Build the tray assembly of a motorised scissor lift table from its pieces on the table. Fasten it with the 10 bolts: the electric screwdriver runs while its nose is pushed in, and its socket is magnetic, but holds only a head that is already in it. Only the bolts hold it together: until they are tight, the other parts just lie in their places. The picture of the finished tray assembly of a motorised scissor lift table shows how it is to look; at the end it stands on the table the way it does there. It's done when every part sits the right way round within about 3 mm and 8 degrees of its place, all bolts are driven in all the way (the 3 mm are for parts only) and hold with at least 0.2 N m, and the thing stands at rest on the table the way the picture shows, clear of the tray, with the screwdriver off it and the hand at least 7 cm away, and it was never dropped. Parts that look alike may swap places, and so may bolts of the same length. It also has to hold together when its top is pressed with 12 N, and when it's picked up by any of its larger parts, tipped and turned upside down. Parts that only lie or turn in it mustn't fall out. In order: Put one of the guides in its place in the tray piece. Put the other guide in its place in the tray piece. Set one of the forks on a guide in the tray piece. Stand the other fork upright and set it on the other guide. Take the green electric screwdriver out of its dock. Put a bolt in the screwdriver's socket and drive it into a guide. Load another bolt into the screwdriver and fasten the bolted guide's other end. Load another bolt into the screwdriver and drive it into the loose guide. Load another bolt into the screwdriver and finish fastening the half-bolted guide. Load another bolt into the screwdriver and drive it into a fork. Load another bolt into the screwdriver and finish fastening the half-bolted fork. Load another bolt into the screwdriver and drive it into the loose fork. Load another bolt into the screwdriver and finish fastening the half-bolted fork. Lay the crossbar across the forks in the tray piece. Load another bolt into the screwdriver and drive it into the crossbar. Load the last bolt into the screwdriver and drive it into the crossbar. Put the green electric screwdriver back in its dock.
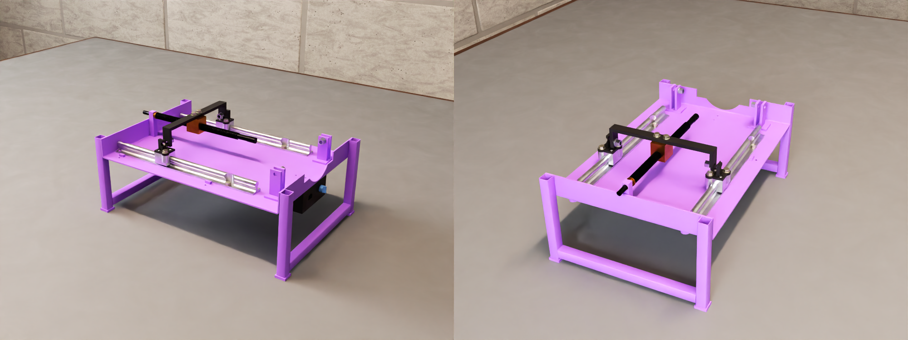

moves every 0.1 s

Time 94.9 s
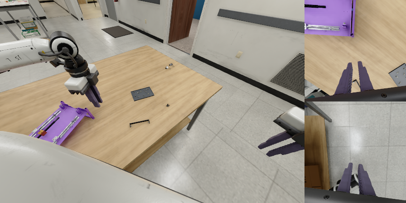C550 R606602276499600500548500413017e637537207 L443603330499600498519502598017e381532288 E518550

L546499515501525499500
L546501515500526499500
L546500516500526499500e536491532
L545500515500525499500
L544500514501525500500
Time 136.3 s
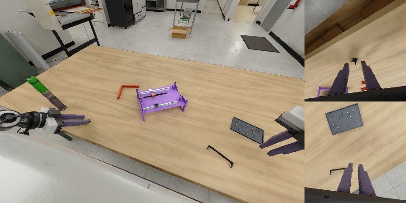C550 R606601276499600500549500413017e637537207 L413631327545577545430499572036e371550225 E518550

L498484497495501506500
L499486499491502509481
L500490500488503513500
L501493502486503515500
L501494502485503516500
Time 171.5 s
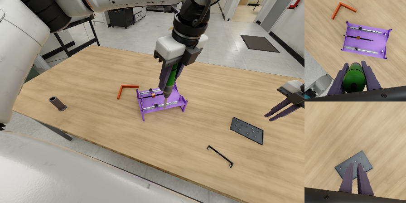C550 R643609314499600500524500403012e628541240 L518569324486598517584503554037e454507316 E518550

L525502496
L514503498
L506502499
L502500500
hold
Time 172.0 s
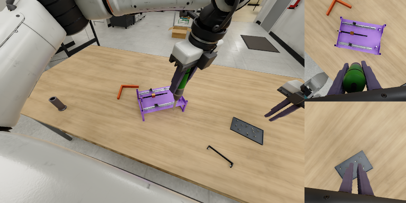C550 R643609313499600500524500403012e628541240 L528570322487598517584502554037e461508315 E518550

hold
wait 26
R500499500
R500497499
R499495499
R496495499500502500500
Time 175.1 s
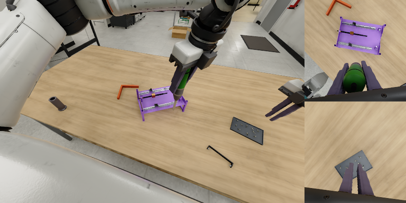C550 R643607313499600500524500403012e629541240 L528570322487598517584502554037e461508315 E518550

R492498499500505500500
R486506498500510500500
R481514497500514500500
R478523497500516500500
R476529496500517500500
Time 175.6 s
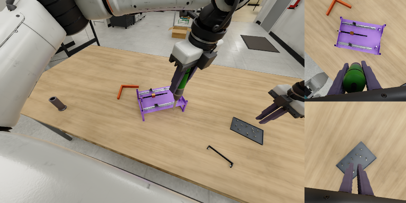C550 R633615312499600500500500400012e629544238 L528570322487598517584502554037e461508315 E518550

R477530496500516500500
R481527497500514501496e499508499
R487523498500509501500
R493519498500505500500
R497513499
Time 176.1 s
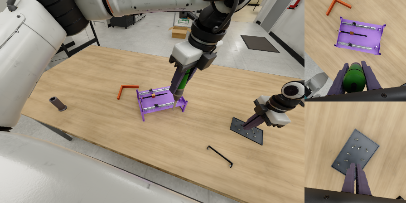C550 R626628311499600500482500402005e629549237 L528571322487598517584502554037e461508315 E518550

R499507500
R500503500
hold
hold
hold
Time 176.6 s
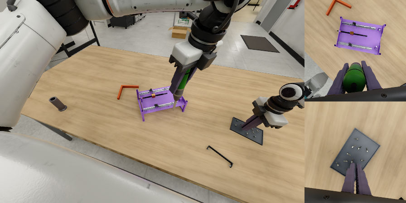C550 R626630311499600500481500402005e629550237 L528571322487598517584502554037e461508315 E518550

hold
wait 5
R500499500
R500496500
R501492500
R505486499
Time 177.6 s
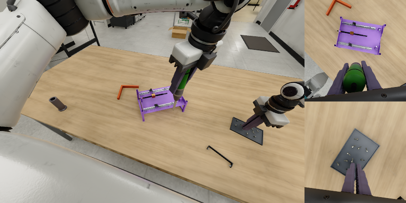C550 R626628311499600500481500402005e629550237 L528571322487598517584502554037e461508315 E518550

R511480498
R519475498
R525472498
R526473498
R525478497500501500507
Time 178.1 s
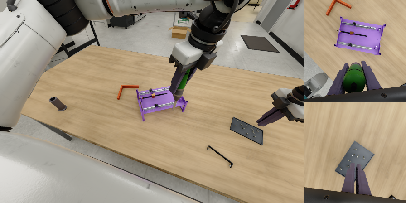C550 R636615310499600501482500402005e630545235 L528571322487598517584502554037e461508315 E518550

R520484497
R513489498500500500500
R506495499
hold
hold
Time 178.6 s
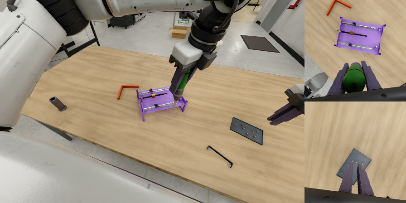C550 R643610309498600501481500402012e631543235 L528571322487598517584502554037e461508315 E518550

R499500500
hold
hold
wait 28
R500497500
R500494501500499500500
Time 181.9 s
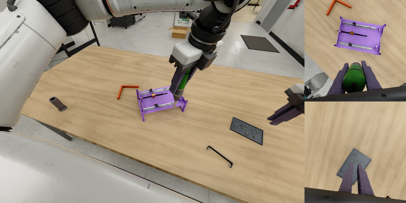C550 R643609309499600500481500402012e631543235 L528571322487598517584502554037e461508315 E518550

R496494502500494500500
R492498504500488500500
R486505508500480500500e497499506
R480513511500473500496
R476520513500467500500
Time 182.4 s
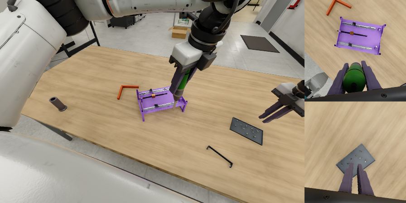C550 R635612313499600500517500402012e629543238 L528571322487598517584502554037e461508315 E518550

R474526513500463500500
R476529513500465500504
R480528511500470500500
R487524508501479500500
R492520505501487500500e496505505
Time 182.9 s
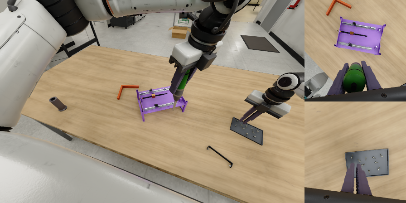C550 R625627319499600499566500425006e625549244 L528571322487598517584502554037e461508315 E518550

R496513502500494500500
R499507501
R500504500
hold
hold
hold
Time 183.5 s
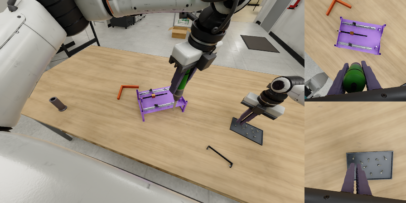C550 R624630319499600499568500427006e624550246 L528571322487598517584502554037e461509315 E518550

hold
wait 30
R499502500
R499505500500499500500
R498508500
R498509500500499500500
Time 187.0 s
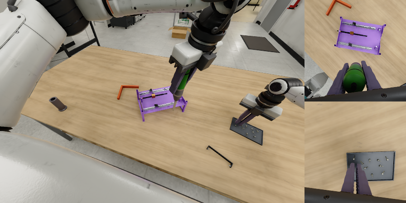C550 R624632319499600499569500428006e623551246 L528571322487598517584502554037e461509315 E518550

R499509500
R500507500
R500505500
R500503499
hold
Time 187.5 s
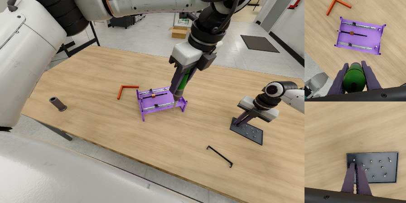C550 R624635319499600499569500428006e623553246 L528571322487598517584502554037e461509315 E518550

R500500500
R500500500500500500494
hold
hold
hold
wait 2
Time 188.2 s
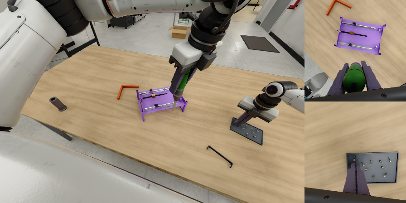C550 R624635319499600499569500428001e623553246 L528571322487598517584502554037e461509315 E518550

hold
hold
hold
hold
hold
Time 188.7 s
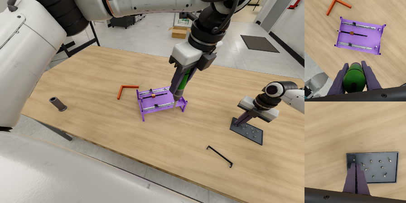C550 R624635319499600499569500428002e623553246 L528571322487598517584502554037e461509315 E518550

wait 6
R499496500
R498491500501499501500
R493484500503497503500
R485479499505495506500
R476474498507493510500
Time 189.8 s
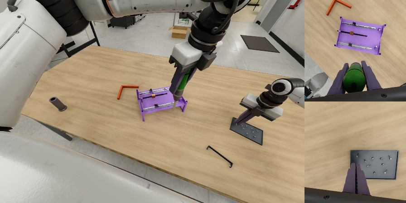C550 R621630319496600502571505430002e626551242 L528571322487598517584502554037e461508315 E518550

R469472498510491513500
R462473498511492515500
R457476496511495517500e511499474
R454482496511499519500
R453488496509504521500
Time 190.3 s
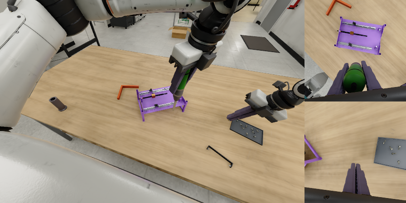C550 R599615318466591522572541444002e632550228 L528571322487598517584502554037e461508315 E518550

R452492495506508522500
R451494496504511523500
R451495497501514524500e502509482
R453496497498516526500
R456497497495517527500
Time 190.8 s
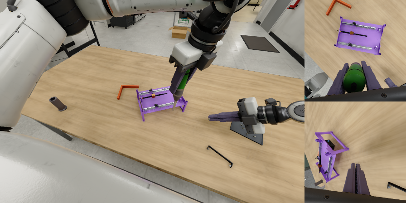C550 R572612316438568538533568434002e633556218 L528571322487598517584502554037e461508315 E518550

R458497497492518527500
R461498497489517527500
R463500496486515528500
R465503496484514529500
R468505497482513529500
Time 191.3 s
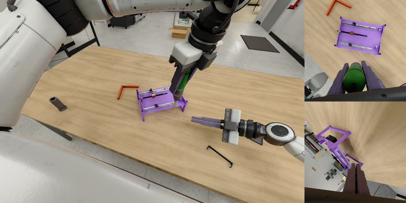C550 R553611314423543548481556419002e630566214 L528571322487598517584502554037e461508315 E518550

R470506498481512528500e490523500
R471507498481511526500
R474507499484509522500e485529497
R477506502488507517500e481531496
R480505505493504511500
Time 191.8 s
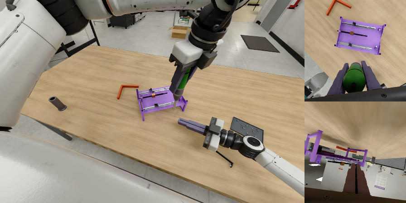C550 R536614314418520554446506416002e623580214 L528570322487598517584502554037e461508315 E518550

R484503506497502506500
R489503505 L500503499
R493502503 L500507498
R497500502 L500512499
L501516499
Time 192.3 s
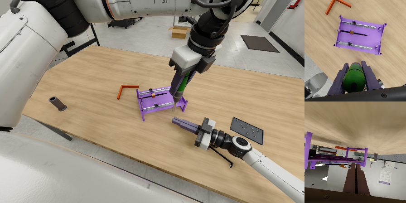C550 R531616317418517555444501417002e619584216 L528574322487598517584502554037e461510315 E518550

L501517499
L501514500
L500509500
L500504499
L500501499
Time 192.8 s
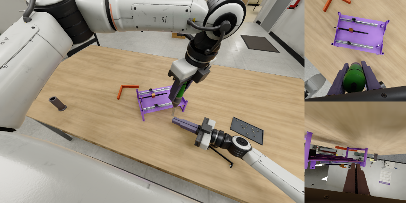C550 R531616317418517555444501417002e619584216 L528581321487598517584502554037e461513316 E518550

hold
hold
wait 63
L501499498
L502500496
L503501495
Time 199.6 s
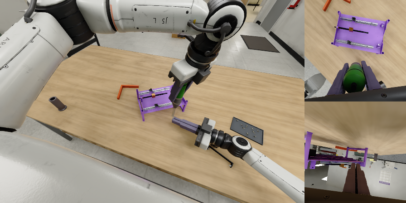C550 R531616317418517555444501417002e619584216 L529581321487598517584502554037e462513316 E518550

L503502495
L502503497
L501502499
hold
L500500500500502500500
